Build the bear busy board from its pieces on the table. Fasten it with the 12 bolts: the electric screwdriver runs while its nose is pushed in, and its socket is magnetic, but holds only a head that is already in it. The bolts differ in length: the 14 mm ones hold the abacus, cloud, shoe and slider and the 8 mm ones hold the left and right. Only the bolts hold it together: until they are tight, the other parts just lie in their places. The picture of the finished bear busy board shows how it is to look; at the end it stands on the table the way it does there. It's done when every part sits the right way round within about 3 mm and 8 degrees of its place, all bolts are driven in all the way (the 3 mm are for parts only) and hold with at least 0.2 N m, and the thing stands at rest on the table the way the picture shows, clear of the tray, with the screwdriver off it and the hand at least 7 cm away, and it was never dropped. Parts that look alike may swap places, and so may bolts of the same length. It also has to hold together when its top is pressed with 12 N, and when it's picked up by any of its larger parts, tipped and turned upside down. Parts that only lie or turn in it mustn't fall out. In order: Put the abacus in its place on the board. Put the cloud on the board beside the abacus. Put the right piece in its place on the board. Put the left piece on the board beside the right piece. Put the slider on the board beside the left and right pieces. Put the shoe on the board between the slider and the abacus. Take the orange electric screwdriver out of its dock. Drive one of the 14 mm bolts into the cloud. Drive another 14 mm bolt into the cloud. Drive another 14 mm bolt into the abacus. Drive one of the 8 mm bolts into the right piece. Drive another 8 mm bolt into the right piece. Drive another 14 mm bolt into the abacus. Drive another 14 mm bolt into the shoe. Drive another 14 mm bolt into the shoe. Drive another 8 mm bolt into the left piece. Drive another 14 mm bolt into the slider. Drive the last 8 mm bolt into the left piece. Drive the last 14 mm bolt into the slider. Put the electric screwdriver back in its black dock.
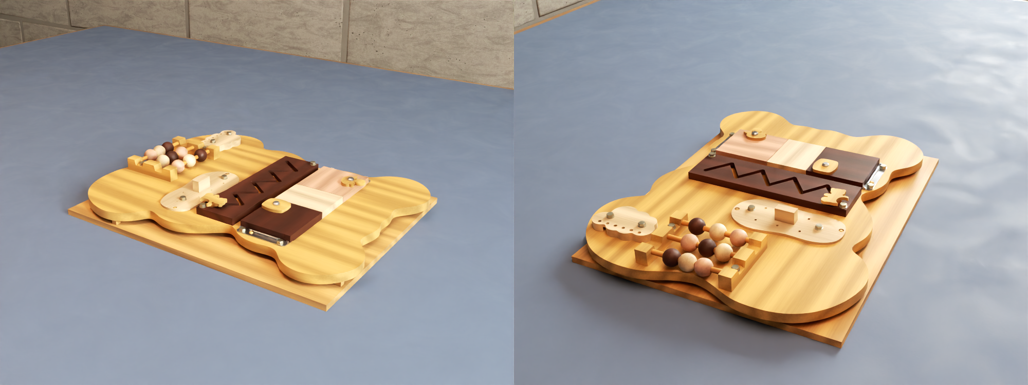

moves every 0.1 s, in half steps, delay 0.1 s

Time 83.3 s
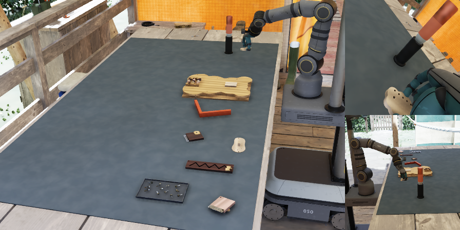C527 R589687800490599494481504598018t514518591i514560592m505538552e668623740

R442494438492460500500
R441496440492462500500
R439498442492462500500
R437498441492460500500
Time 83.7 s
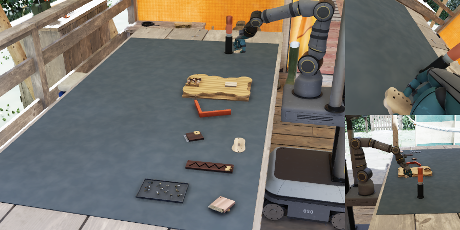C527 R579686788492599488457508590018t514518591i514560592m505538552e667623742

R433498441492460498500
R429498440494460499500
R426500437494460499500
R422500436496460501500
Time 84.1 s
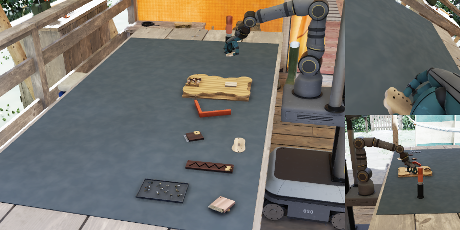C527 R567686777497598482436512576018t514518591i514559592m505538552e661622745

R418500435500460502500
R416502435503460503500
R412504434507462504500
R410508434509464504500
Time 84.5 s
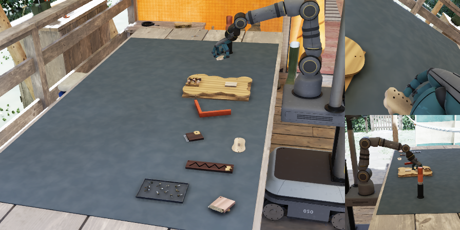C527 R552686765501598482419512558018t514518591i514559592m505538552e650623748

R409514436513466507500
R413518438515468507500
R422524444515470505500
R432528453515476505500
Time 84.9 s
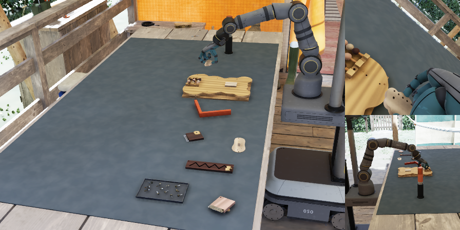C527 R536688754502599489408506539018t514518591i514559592m505538552e637626750

R448534466513482505500
R464534478509488504500
R480530488505492503500
R489524494
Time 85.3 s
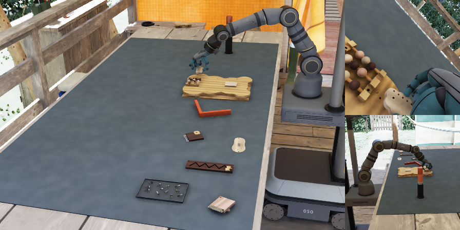C527 R526694747501600498404502527018t514518591i514559592m505538552e627631749

R497516497
R498510502
R500506502
hold
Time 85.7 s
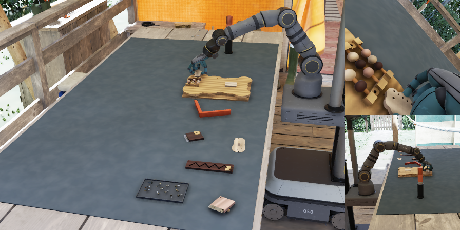C527 R524698746500600499403500526018t514518591i514559592m505538552e626632749

hold
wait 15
R500504502
R500508502
R500510502
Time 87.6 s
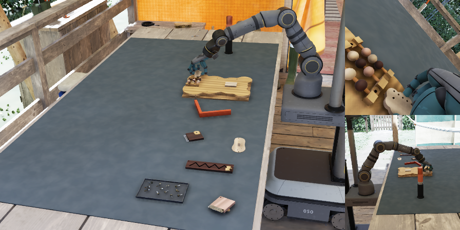C527 R524698746500600499403500526018t514518591i514559592m505538552e626632749

R500510500
R500508500
R500506500
R500504502
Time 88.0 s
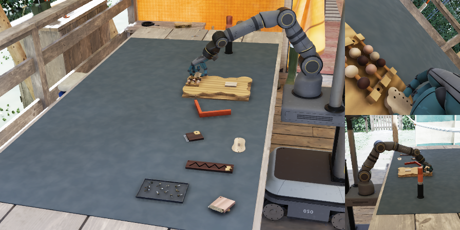C527 R524700746500600499403500526018t514518591i514559592m505538552e625632749

hold
hold
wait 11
Rt500502499i500496499
Rt500501500i500498500
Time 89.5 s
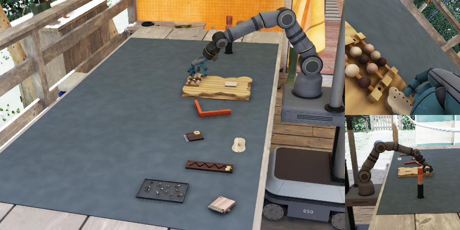C527 R524701746500600499403500526018t514518591i514559592m505538552e625632749

Rt500499500i500501500
R500498502
Rt500498500i500502500
Rt500497500i500503500
